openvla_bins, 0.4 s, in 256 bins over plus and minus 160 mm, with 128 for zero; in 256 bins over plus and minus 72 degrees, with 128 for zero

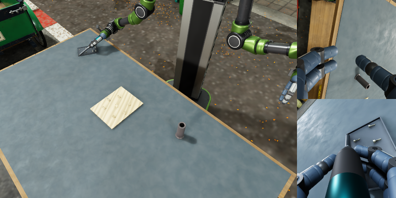R -409 -394 1518, -77 63 3, -24 -34 91, 21, tips 0 -20 145, 12 19 146, -12 17 146. L 613 3 937, -31 88 37, -50 18 -85, 26, tips 0 22 146, 12 -21 147, -12 -21 147. Base. Camera 992, 0 -63 -78

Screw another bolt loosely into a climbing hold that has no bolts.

130 128 129 127 128 128 11 128 128 128 128 128 128 128 128 128 128 128 128 128 128 128 52 128 128 128 128 128 128 128 128 128 128 128 128
